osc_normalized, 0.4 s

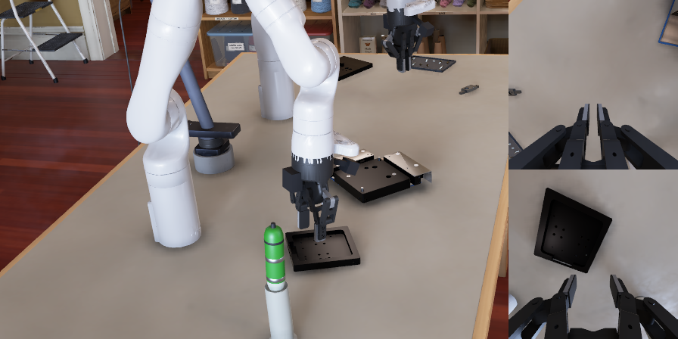R 384 -400 106, -8 -7 -99, 76 -65 -2, 50. L 421 300 171, 0 0 -100, -58 -82 0, 11. Camera 810 -1582 851, -36 82 -44, 93 35 -12

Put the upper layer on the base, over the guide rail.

[-0.021, -0.010, -0.054, -0.003, -0.021, -0.221, -0.16, 0.000, 0.000, 0.000, 0.000, 0.000, 0.000, 0.74]
